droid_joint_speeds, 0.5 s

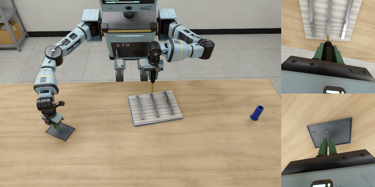R joints 114 40 -108 47 -78 73 -151, 637 -443 802, 0 0 -100, 40 92 0, 7. L joints 119 38 -81 122 96 -98 84, 404 137 968, -1 1 -100, -1 -100 -1, 29. Torso joints 392. Base. Camera 1385 19 1871, -68 3 -73, 4 100 0

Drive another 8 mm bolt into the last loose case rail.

[-0.07, 0.04, -0.01, 0.10, -0.03, -0.10, 0.17, 0.92, -0.10, 0.01, -0.06, 0.07, -0.12, 0.06, 0.05, 1.00, 0.000, 0.000, 0.000, 0.000]
